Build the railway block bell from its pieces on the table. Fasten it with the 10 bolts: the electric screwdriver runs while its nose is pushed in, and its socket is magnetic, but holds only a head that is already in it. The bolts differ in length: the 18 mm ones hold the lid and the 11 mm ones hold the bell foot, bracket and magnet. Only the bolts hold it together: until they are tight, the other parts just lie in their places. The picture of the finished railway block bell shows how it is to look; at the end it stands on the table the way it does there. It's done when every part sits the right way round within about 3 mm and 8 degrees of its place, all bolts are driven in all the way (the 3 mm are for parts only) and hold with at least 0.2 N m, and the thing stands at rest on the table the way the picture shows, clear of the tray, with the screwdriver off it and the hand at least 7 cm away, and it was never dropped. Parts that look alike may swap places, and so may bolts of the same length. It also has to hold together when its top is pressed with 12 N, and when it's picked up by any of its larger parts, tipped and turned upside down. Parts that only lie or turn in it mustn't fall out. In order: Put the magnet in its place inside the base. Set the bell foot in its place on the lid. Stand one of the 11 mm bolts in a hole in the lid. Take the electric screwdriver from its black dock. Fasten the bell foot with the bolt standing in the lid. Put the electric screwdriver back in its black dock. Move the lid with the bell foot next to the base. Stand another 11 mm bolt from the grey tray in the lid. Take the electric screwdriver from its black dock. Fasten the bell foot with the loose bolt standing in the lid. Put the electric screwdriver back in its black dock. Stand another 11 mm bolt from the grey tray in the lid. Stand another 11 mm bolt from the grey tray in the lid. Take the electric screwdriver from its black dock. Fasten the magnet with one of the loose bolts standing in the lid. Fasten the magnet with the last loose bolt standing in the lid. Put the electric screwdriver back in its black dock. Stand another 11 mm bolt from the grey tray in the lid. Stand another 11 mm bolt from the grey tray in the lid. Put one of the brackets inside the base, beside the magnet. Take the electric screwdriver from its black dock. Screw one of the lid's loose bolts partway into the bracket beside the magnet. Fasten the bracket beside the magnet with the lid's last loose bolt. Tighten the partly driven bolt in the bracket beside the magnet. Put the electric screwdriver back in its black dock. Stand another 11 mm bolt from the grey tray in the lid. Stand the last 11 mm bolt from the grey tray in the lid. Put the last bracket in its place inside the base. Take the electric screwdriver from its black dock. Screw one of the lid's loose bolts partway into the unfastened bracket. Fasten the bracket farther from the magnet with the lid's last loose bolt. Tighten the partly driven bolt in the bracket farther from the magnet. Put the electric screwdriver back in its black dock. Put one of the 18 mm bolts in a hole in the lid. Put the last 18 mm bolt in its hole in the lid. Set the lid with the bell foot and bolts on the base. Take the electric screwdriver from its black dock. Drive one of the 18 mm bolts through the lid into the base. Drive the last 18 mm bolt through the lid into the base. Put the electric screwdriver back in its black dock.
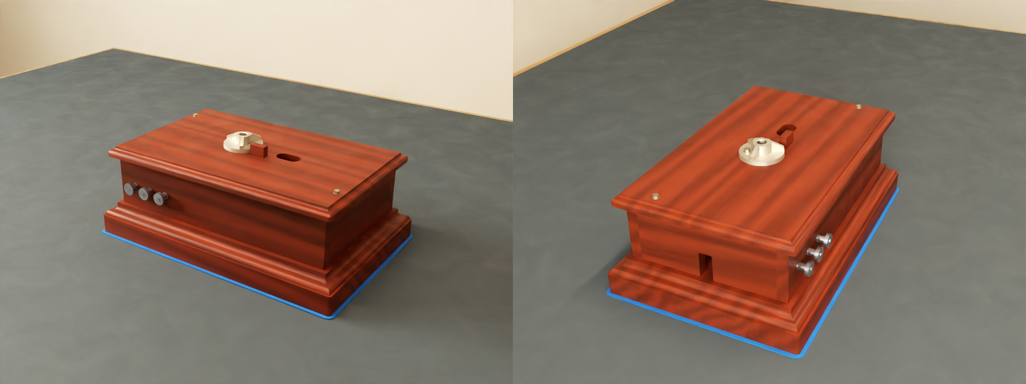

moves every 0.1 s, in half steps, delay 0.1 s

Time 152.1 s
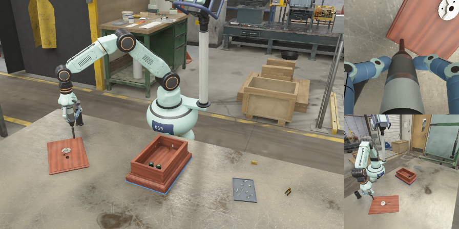C527 R368691615501600500407501463029t500476645i521513645m483510644e440594648

R500494500
R499482503
R496474504
R496472504
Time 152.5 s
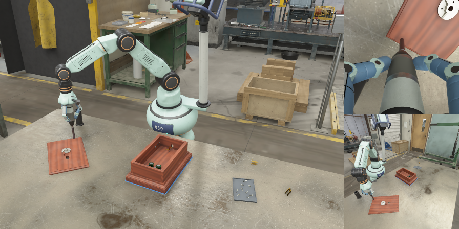C527 R368688615502600500407502463029t500476645i521513645m483509644e441593649

R496478504
R496484502
hold
hold
